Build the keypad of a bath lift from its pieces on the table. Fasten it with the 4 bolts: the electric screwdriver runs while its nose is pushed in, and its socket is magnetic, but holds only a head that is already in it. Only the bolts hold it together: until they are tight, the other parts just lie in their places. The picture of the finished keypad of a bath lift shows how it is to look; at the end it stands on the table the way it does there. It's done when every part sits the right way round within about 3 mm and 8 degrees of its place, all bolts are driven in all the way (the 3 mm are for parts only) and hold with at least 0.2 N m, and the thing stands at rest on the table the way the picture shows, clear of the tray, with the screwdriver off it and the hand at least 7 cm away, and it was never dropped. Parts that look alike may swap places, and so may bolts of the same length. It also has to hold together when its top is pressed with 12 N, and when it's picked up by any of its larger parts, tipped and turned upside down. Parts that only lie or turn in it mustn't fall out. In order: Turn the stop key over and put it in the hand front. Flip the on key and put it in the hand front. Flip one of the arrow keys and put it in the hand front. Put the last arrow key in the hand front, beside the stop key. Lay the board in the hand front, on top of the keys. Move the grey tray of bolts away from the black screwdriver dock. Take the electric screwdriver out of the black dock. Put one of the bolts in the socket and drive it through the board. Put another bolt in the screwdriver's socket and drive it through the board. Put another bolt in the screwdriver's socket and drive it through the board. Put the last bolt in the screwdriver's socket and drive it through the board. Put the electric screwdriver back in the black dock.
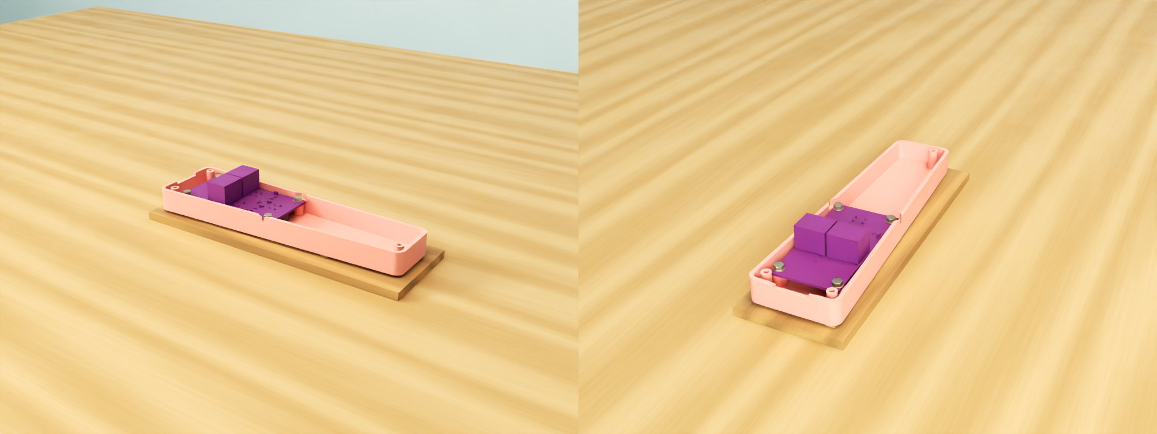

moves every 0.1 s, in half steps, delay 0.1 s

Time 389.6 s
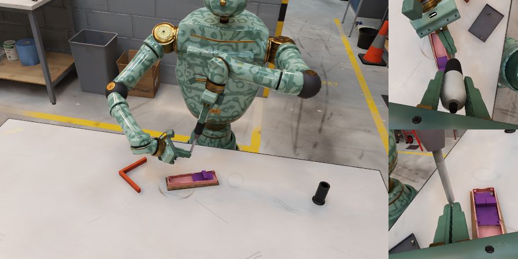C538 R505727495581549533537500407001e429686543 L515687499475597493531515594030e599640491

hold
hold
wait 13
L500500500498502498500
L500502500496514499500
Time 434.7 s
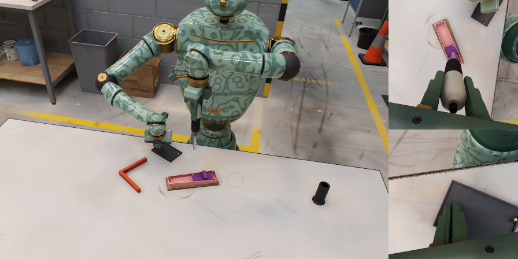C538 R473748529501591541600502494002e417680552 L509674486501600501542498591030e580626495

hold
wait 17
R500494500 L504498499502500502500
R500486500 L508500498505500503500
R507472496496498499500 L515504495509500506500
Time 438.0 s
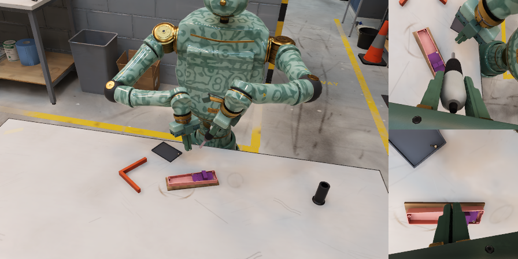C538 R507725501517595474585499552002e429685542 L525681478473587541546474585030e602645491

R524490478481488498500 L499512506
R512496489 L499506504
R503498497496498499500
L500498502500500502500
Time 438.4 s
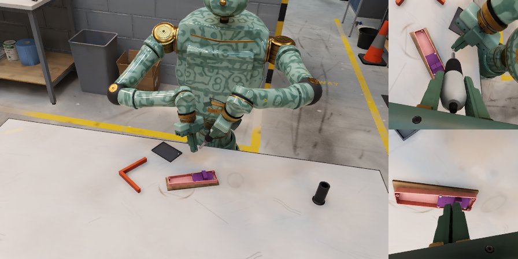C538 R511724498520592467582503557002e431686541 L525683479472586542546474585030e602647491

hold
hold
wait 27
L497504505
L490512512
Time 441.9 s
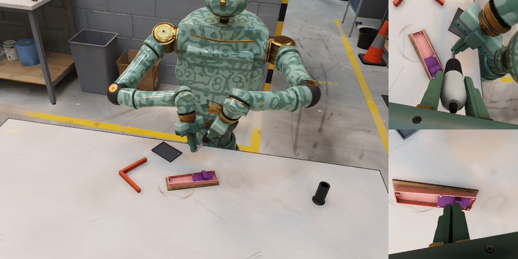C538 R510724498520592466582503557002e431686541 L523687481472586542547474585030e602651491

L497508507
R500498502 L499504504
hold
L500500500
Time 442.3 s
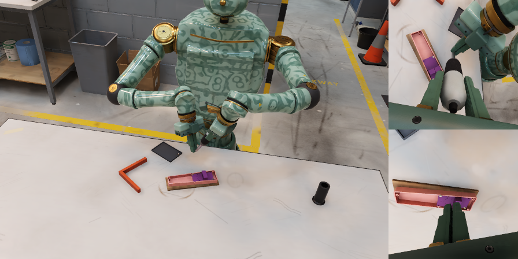C538 R510724498520592467582503557002e431686541 L522689482472586542547474584030e602652491

R500496500500500500500
hold
L501500504
L499498506
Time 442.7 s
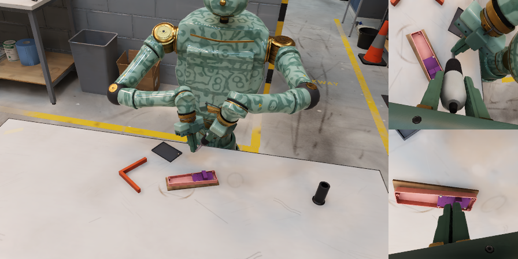C538 R510724498520592467582503557002e431686541 L522689482471586543547474584030e602652491

L499498504
L496500501
hold
R502498500 L498502502
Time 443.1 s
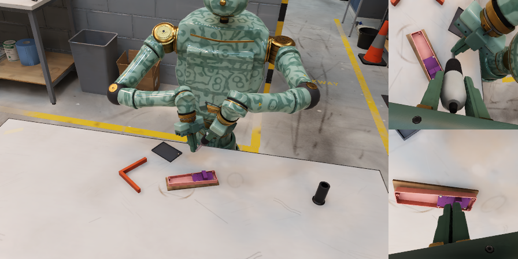C538 R510724498520592467582503557002e431686541 L522689482472586542547474584030e601651491

L500502502497508505500
R502496502 L500502502494518509500
L500502502493526514500
L499502504491530514500
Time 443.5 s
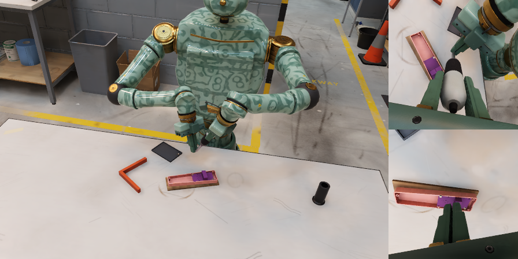C538 R511724498520592467582503557002e431686541 L522690482472586543555478581030e601653491

L499502504492522512500
hold
hold
hold
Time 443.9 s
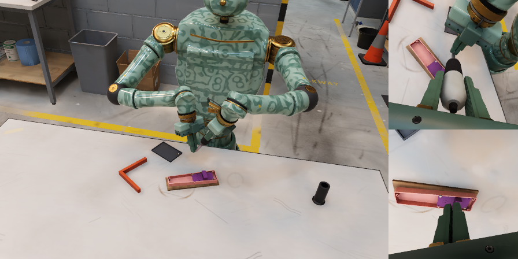C538 R511724498520592467582503557002e431686541 L522690482472586542566485574030e601654491

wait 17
R500498500500500500514
R500498500500500500510
hold
hold
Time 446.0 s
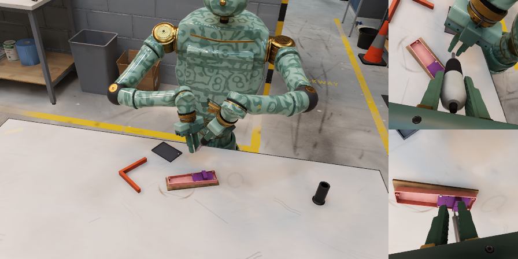C538 R511724498520592467582503557012e431686541 L522690482472586542566485574030e601655491

hold
R500498502
R500492502
R497482505e498498500
R493474508 L502496502498500498500
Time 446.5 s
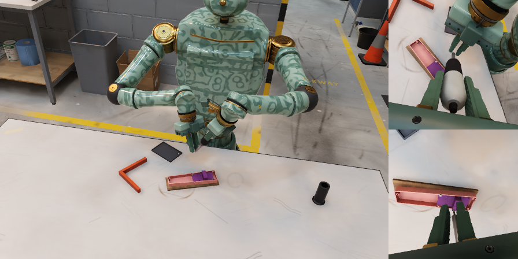C538 R510722498520592467582503557012e431686541 L522690482472586542566485574030e601655491

R490468510500502500500 L503498503495498497500
R486472501498508500500 L504500507492494491500
R482494483498516500500 L507502513485490487500
R478520464500524500500 L508504517480488482500
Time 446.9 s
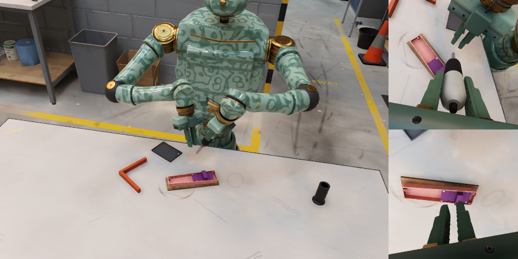C538 R507718498518592465585503552012e429683540 L523691484476591535562487578030e602653491

R476544444498534498500 L510506520477486476500
R473558432498538498496 L512506520474482475500
R471564433496536499500 L512506520472482475500
R475564440496532499495 L512510518475484477500
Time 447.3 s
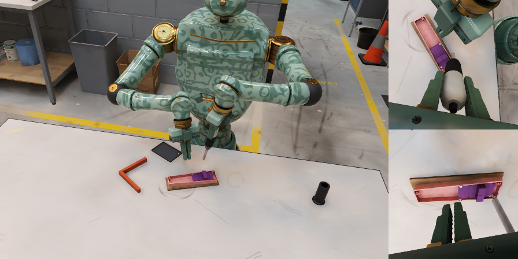C538 R501729484509592461596503529005e432688542 L525693487490599514549493587030e602646491

R483560457496524499500 L510520516482488481500
R488552472496516499500 L509528512487492486500
R496542489 L506534507492496493500
R500530498498502500500 L501532506497498497500
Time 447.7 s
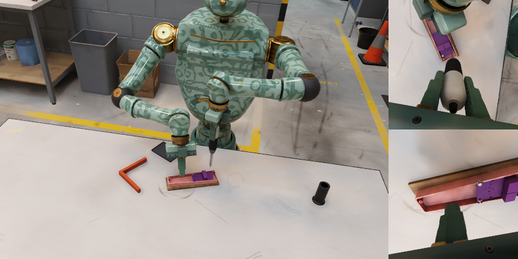C538 R498740477505591458599503517000e435693543 L527699490500600502543498590030e599644491

R500520502 L501524504
R500510502 L500512502
hold
R500500502 L500498500498500500500
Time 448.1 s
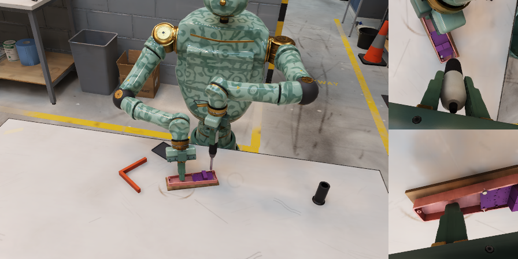C538 R499743477504591458599503517000e436694544 L527703490500600503543498590030e599646491

hold
hold
hold
hold
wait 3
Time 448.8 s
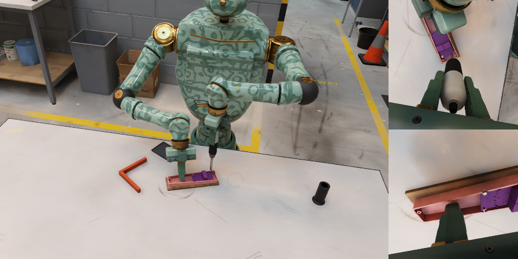C538 R498743477504591458599503517000e436694544 L527703490500600502543498590030e599646491

hold
hold
hold
hold
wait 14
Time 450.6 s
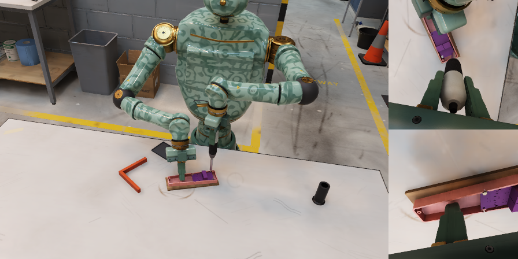C538 R498743477504591458599503517000e436694544 L527703490500600502543498590030e599646491

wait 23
R500502502 L500498502
R500506500 L500500500
R500508500 L500502500
R500506502 L500502500
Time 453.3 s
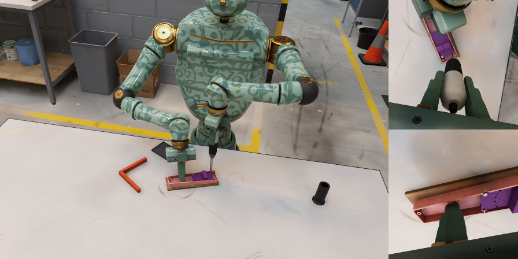C538 R498744477504591458599503517000e436694544 L527703490500600502543498590030e599647491

R501506504 L502502502
R501508504
R501512504
R501516506
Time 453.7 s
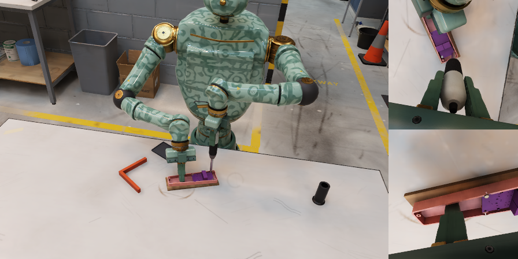C538 R498745477504590457599503517000e436694544 L527704490500600502543498590030e599647491

hold
hold
hold
hold
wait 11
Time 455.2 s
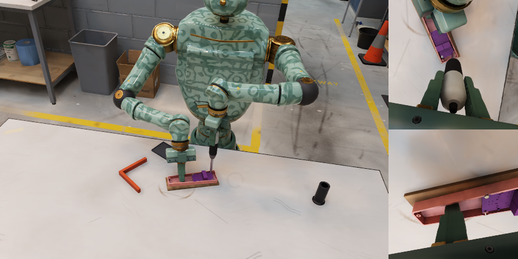C538 R498745477504590457599503516000e436695544 L527704490500600502543498590030e599647491

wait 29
L498498498
L498500498
L498502500
L500504500
hold
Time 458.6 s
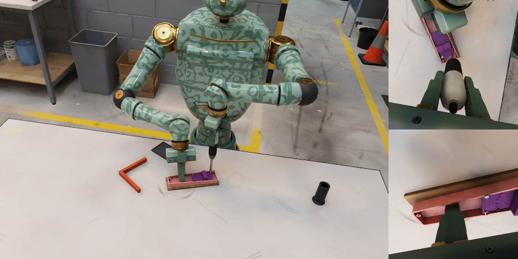C538 R498745477504590457599503516000e436695544 L527705490500600502543498590030e599648491

L500502500
L500502500
L500502500
hold
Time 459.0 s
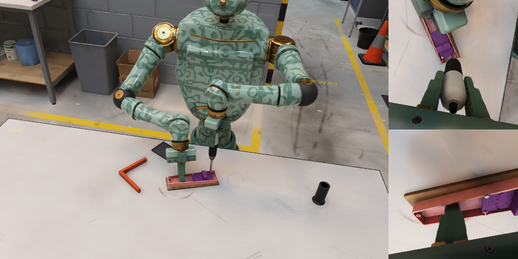C538 R498745477504590457599503516000e436695544 L527706490500600502543498590030e599648491

hold
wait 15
R501518506 L500500500
L500502500
R499520506 L500504500
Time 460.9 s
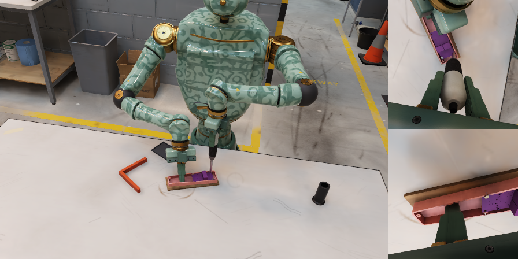C538 R498745477504590456599503516000e436695545 L527706490500600502543498590030e599648491

L500504500
R499522506 L500504500
R499524506 L500508500
L500510500
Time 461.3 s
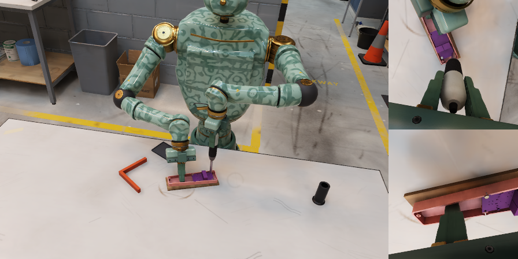C538 R498745477504590456599503516000e436695545 L527706490500600501543499590030e599649491

L500510500
L500510500
L500510498
L500510498
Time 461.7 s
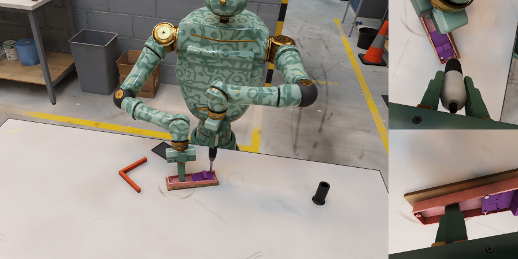C538 R498745477505590456599503516000e436695545 L527707490500600501543499590030e599649491

hold
hold
hold
hold
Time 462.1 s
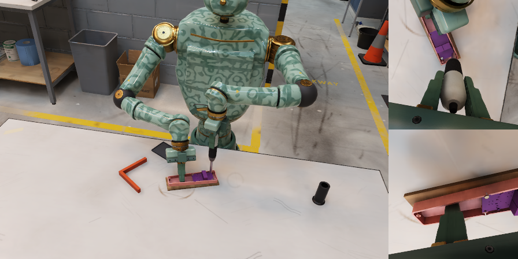C538 R498745477505590456599503516000e436695545 L527707490500600501543499590030e599649491

L500510500
hold
hold
hold
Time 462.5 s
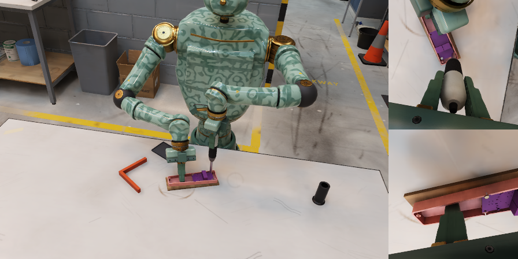C538 R498745477505590456599503517000e436695545 L527708490500600501543499590030e599650491

L500510498
hold
hold
hold
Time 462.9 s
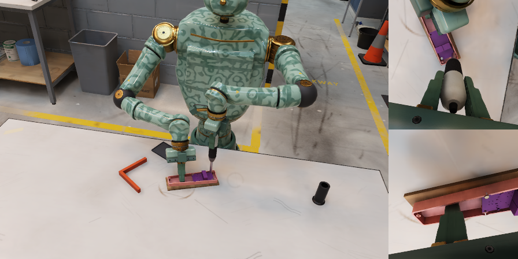C538 R498745477505590456599503517000e436695545 L527708490500600502543499590030e599650491

hold
hold
L500510500
hold
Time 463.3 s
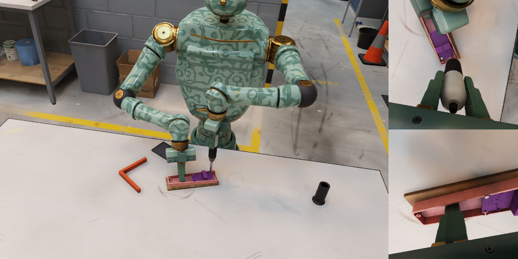C538 R498745477505590456599503517000e436695545 L527708490500600501543499590030e599650491

hold
L500510498
hold
hold
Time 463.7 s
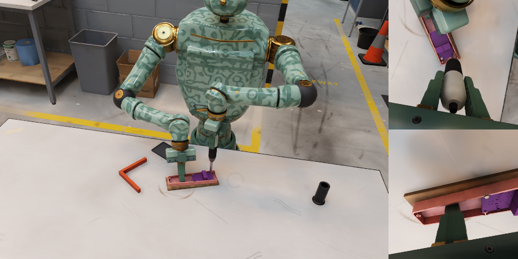C538 R498745477505590456599503517000e436695545 L527708490500600502543498590030e599650491

L500510500
hold
hold
hold
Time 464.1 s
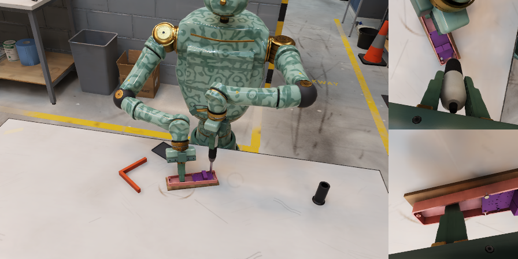C538 R498745477504590456599503516000e436695545 L527708490500600501542499591030e599650491

hold
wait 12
L500506498
L500502498
L500498500
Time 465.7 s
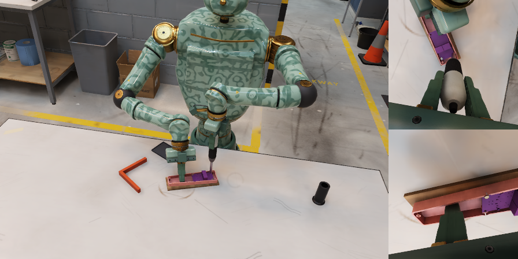C538 R498745477505590456599503517000e436695545 L527708490500600502543499590030e599650491

L500494500
L500488498
L498476498
L498458498
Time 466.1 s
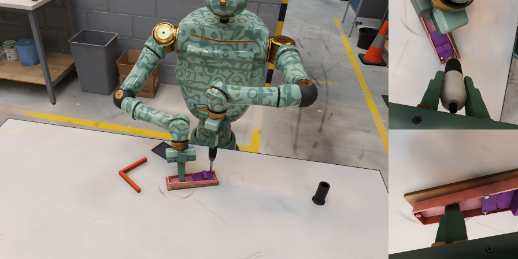C538 R498745477505590456599503517000e436695545 L527706490500600502543498590030e599648491

R499522506 L500444498
R499516506 L500426498
R499508506 L498410500e497442505
R501496504 L496402501
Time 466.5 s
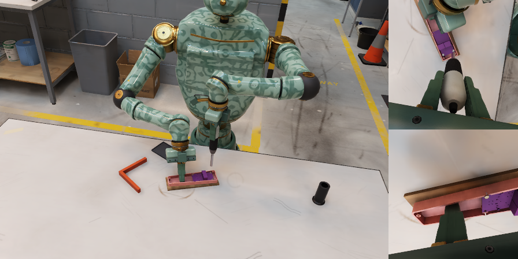C538 R498745477505590457599503517000e436694545 L527693490500600502542498591030e599637491

R501478506 L498408500
R499456504e492492491 L500426502
R499448504 L502448500
R499454504 L502472500
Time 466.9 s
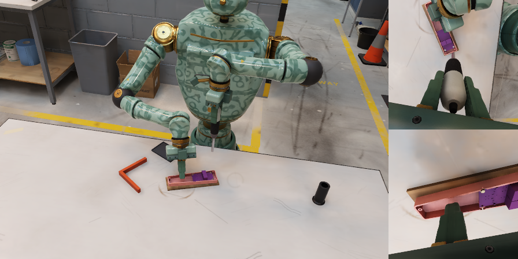C538 R498739479505591458599503517000e434692543 L527676490500600502543498590030e598627493

R498466502
R501482504 L500498502
hold
hold
